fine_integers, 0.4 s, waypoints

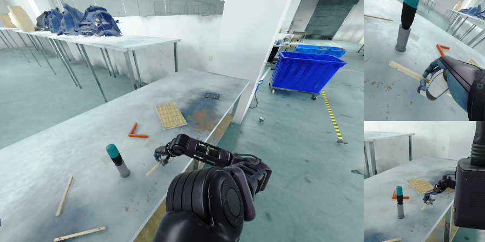R 293 -368 68, 9 21 -97, 92 -38 0, 1, tips 15 29 90, 16 47 92, 5 38 53, -8 36 47, -18 35 43. Base. Head -70 39. Camera 78 -82 607, 26 -73 -63, -94 -33 0
29263,-36841,6812,-24944,-16719,-2864,83,1483,2898,9010,1594,4705,9179,542,3776,5278,-836,3582,4712,-1805,3512,4266,0,0,0,-12297,6817

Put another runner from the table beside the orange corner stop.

29194,-36993,6769,-24938,-16708,-2875,0,1677,4291,8293,1840,3312,8179,542,3747,5308,-861,3568,4730,-1771,3513,4258,-586,-1722,1121,-12284,6820
